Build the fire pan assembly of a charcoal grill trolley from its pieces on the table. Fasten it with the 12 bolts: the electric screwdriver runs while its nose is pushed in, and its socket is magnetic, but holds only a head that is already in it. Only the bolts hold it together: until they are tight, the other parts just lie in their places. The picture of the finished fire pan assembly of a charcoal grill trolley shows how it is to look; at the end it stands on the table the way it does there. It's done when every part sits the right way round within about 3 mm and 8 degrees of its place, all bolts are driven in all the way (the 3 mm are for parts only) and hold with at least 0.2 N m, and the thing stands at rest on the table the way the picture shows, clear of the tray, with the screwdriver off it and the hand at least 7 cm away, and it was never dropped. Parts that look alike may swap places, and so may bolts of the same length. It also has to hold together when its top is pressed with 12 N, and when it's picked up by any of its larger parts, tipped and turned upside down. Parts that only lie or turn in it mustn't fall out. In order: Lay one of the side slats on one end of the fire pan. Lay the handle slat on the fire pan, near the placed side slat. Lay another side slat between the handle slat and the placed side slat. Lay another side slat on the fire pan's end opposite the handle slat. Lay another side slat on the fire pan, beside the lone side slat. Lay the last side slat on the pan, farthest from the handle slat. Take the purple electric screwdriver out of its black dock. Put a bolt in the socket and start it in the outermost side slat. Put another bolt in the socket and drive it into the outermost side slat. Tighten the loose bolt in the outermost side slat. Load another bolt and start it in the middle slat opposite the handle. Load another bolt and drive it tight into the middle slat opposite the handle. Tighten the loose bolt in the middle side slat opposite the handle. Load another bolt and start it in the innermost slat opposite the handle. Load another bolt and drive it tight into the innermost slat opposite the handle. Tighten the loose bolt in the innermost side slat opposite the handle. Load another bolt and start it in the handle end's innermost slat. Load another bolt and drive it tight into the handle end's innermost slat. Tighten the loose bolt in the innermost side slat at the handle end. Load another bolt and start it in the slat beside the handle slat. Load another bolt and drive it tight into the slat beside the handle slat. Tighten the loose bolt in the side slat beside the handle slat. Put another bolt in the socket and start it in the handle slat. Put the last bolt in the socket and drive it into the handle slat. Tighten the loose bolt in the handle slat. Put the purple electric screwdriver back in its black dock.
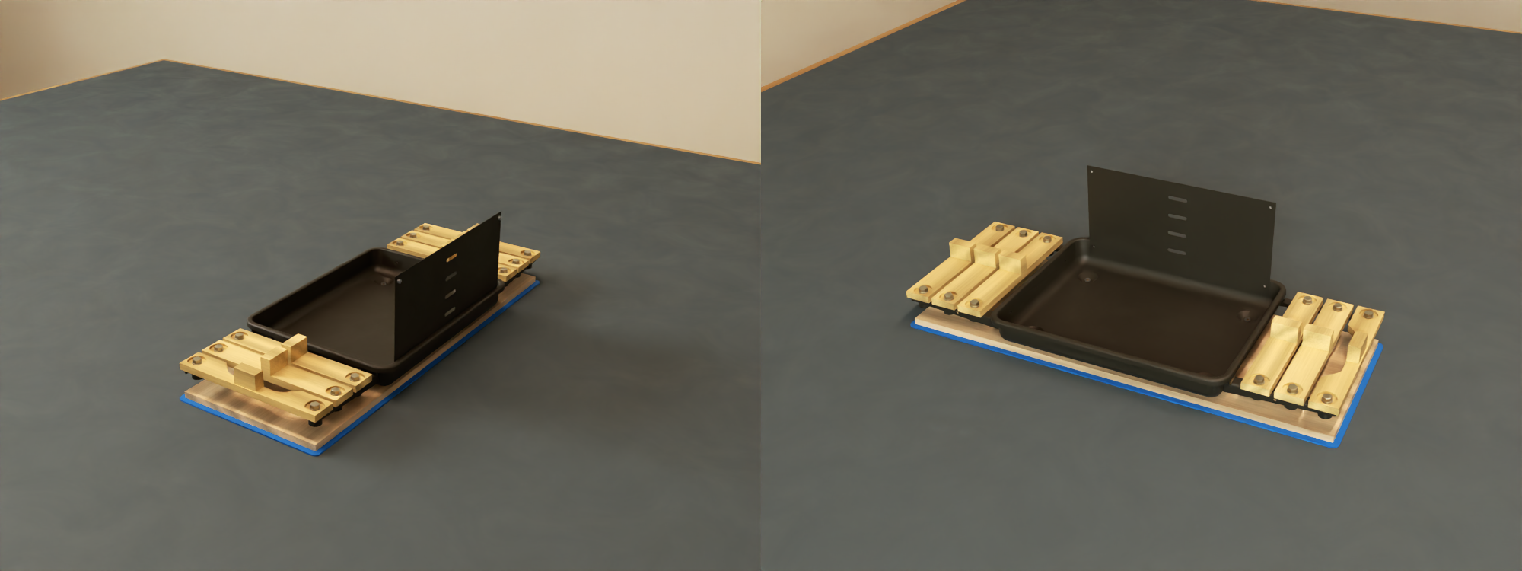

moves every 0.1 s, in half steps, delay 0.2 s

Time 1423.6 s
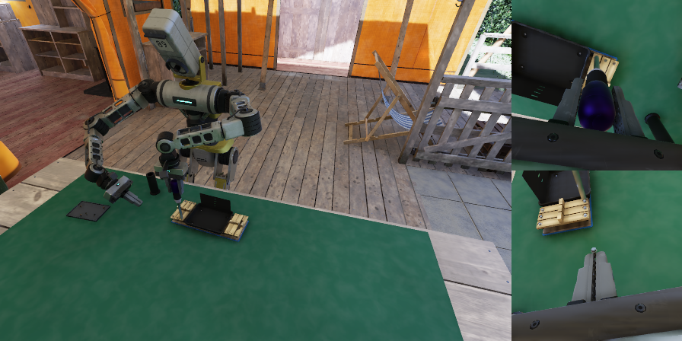C536 R383698455579557478474500403002e315649533 L426673447500600500402500521035e495606464

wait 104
L500494500
L497482501502500501500
L492466502503500507500
L477450502504500517500
L459440505506500528500
L437440505510500537500
L423448506512500541500e497502498
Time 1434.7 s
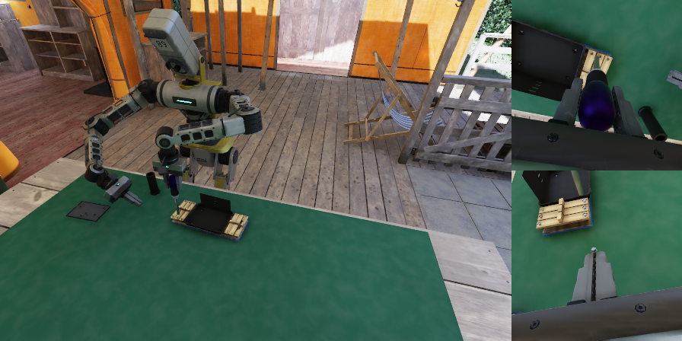C536 R383698455579557478474500403002e315649533 L423666447494600502402494521035e496605465

L422464507510500537500
L431484508506500528500
L451506507504500517500
L469518504
L483522504
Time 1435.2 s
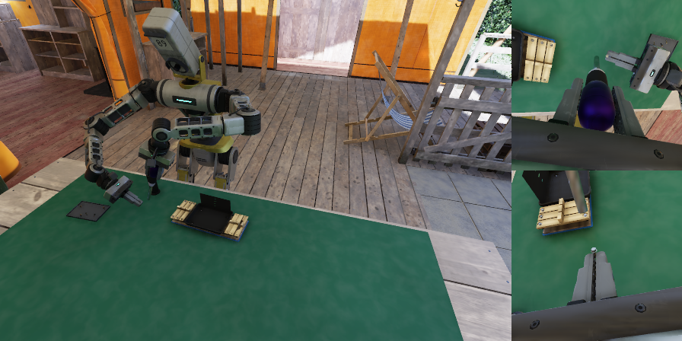C536 R383698455579557478474500403002e315648533 L405655449463592511410461519035e494606464

L490522505
L493516503
R500498500 L496508502
L497504501
L497504501
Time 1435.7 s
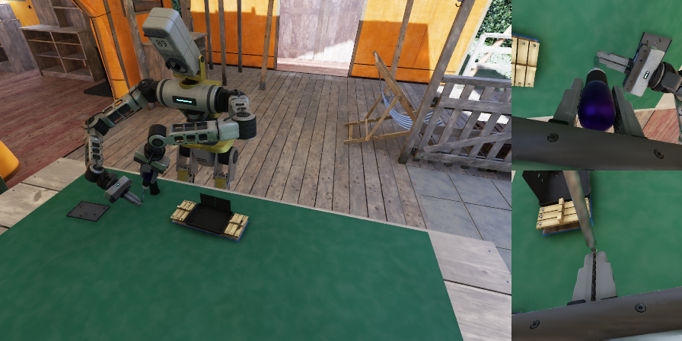C536 R383698455579557478474500403002e315648533 L399661450460591511411459519035e491610463

hold
L499504502
hold
hold
L500500500502500501500
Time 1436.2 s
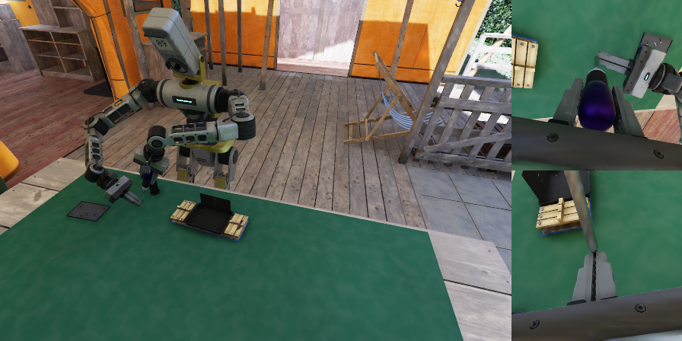C536 R383698455579557478474500404002e315648533 L399662450460591511411459518035e490610463

hold
hold
L499502502
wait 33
L500502504
L500502507
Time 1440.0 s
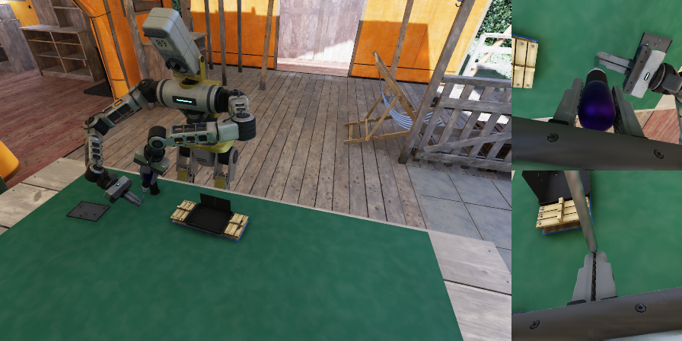C536 R383698455579557479474500403002e315648533 L399662450460591511411458518035e491610463

L500504507500500500500
hold
L496506500
L492508497
L493508500
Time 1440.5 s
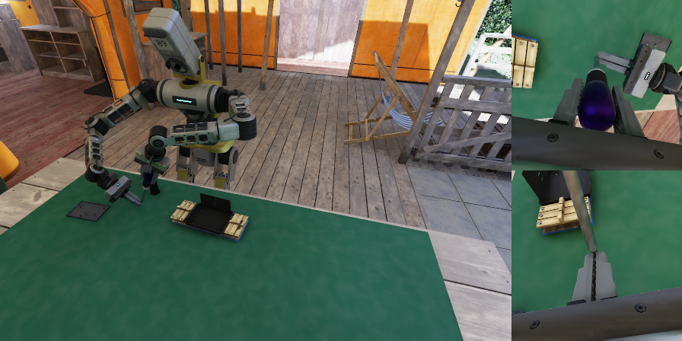C536 R383698455579558479474500403002e315648533 L399662451460591510411458518035e491610463

L493506503
L496506502
L496508502
hold
hold
